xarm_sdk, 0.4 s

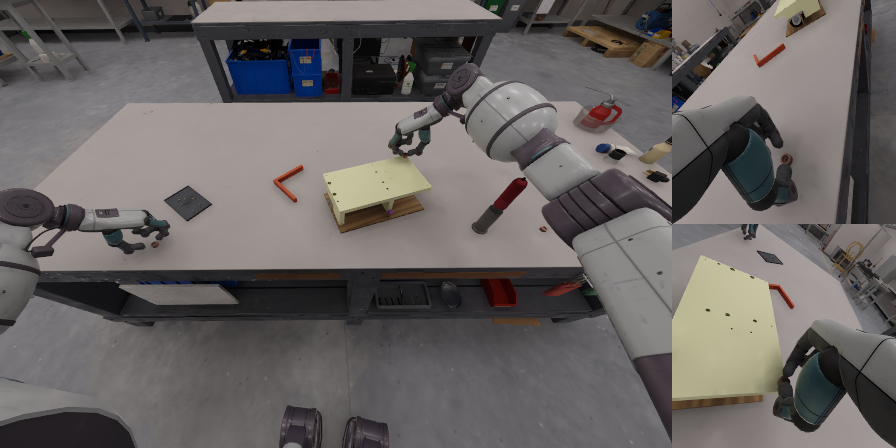R 905 -137 103, 0 -1 -100, 4 100 -1, 3, tips 24 41 133, 27 74 135, 8 55 79. L 489 613 14, 0 0 -100, -75 66 0, 16, tips 24 -32 133, 26 -84 135, 9 -54 93. Base. Head 8 54. Camera 216 10 598, 58 8 -81, 14 -99 0
right.set_servo_cartesian([904.6, -137.3, 102.9, -179.4, 0.1, 177.5])
right.set_gripper_position(20)
right.move_thumb(24.3, 41.4, 133.1)
right.move_index(26.9, 73.8, 135.3)
right.move_middle(8.4, 55.5, 78.9)
left.set_servo_cartesian([488.6, 612.7, 13.9, 180.0, 0.1, -131.4])
left.set_gripper_position(113)
left.move_thumb(23.9, -32.5, 133.3)
left.move_index(25.8, -83.6, 135.1)
left.move_middle(8.5, -54.0, 92.5)
base.move(0.0, 0.0, 0.0)
head.move(8.0, 54.0)

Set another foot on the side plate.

right.set_servo_cartesian([904.6, -136.1, 96.6, -179.4, 0.1, 177.5])
right.set_gripper_position(0)
right.move_thumb(25.4, 46.3, 131.2)
right.move_index(27.7, 69.0, 133.1)
right.move_middle(8.4, 55.5, 78.8)
left.set_servo_cartesian([487.5, 612.2, -1.2, 180.0, 0.2, -131.3])
left.set_gripper_position(55)
left.move_thumb(23.9, -39.5, 133.3)
left.move_index(25.8, -76.6, 135.1)
left.move_middle(8.6, -54.0, 92.6)
base.move(0.1, 0.0, 0.0)
head.move(7.9, 54.0)
